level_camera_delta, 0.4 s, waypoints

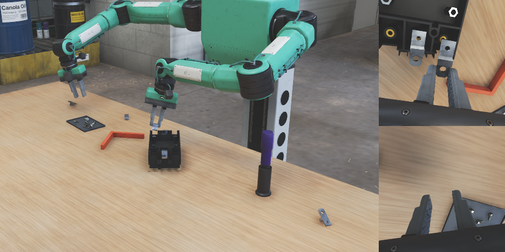R -461 633 1961, 25 97 1, 92 -24 -30, 30. L -115 628 1619, -23 97 -1, -97 -23 -5, 17. Camera 1479, 0 37 93, 100 -1 0

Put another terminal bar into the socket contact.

R445544610501510529500 L499500500500500500483
